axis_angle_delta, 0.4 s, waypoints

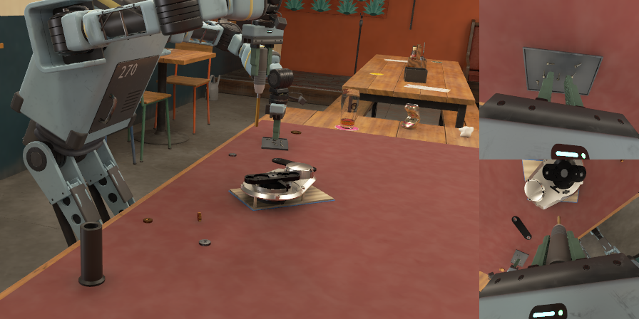R 501 -32 327, 0 0 -100, -51 -86 0, 31. L 449 437 34, 0 0 -100, 14 -99 0, 22. Base. Camera 906 -1507 532, -28 92 -29, 95 31 6

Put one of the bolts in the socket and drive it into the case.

right position: -0.1 -0.1 -0.5; rotation: 0.60 -0.57 -0.57 0.3; gripper: 0.0
left rotation: 0.04 0.55 0.83 0.1
base: 0.0 0.0 0.0
